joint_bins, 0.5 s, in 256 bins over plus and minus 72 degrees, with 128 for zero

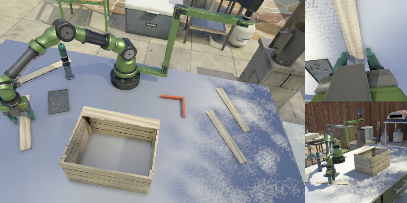R joints 55 54 16 69 -34 69 -86, 377 -390 18, 0 0 -100, 49 -87 0, 60. Camera 820 168 840, -64 1 -77, -13 98 12

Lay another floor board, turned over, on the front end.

128 129 128 128 128 127 128 55
